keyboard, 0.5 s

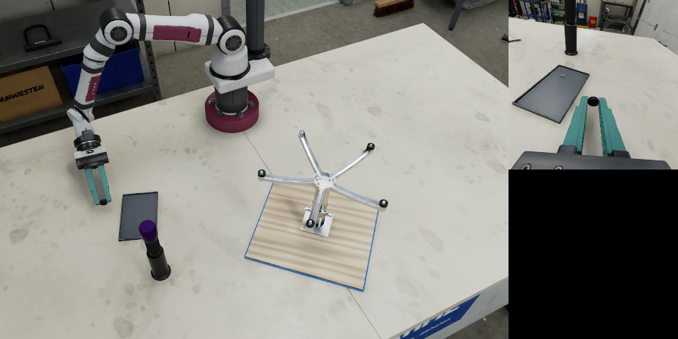R -398 977 753, 32 45 -83, -92 -5 -38, 18. Camera 1014, 0 75 66, 100 0 0

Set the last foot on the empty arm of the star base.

> d94 r38 w16 i8 q11 j16 x18
